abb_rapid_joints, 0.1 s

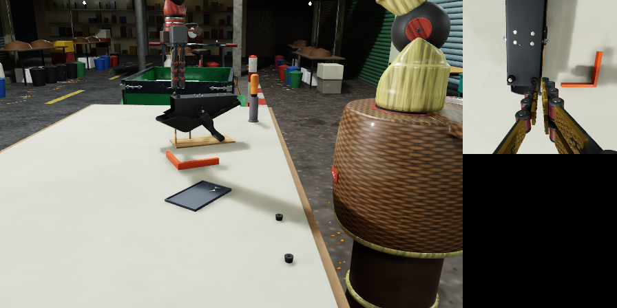R joints 26 35 21 65 2 61 -57, 678 -306 226, -1 3 -100, -50 86 3, 6. Torso joints 232. Base. Camera 461 969 400, 2 -95 -31, -100 -3 1
MoveAbsJ [25.9,34.8,20.5,64.8,1.9,60.6,-56.9], vmax, fine, tool0;
g_MoveTo 5.6;
Set_torso [232.1];
Set_base [0.0,0.0,0.0];

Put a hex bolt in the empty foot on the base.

MoveAbsJ [26.1,35.4,20.6,64.3,2.2,59.9,-57.3], vmax, fine, tool0;
g_MoveTo 0.0;
